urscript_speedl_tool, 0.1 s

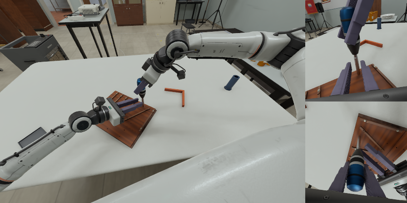R -65 335 362, -51 83 21, -37 0 -93, 37. L -76 414 339, 70 34 62, 66 1 -75, 26. Base. Head -20 50. Camera 495, 0 77 64, 100 0 0

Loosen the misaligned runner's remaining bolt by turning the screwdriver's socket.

speedl(in_tool([0.000, 0.000, 0.000, 0.00, 0.00, 0.00]), a=5) # right
rq_move(200) # right
speedl(in_tool([0.005, -0.001, -0.061, 0.00, 0.00, 0.00]), a=5) # left
rq_move(204) # left
set_base([0.000, 0.000, 0.00])
set_head([0.00, 0.00])
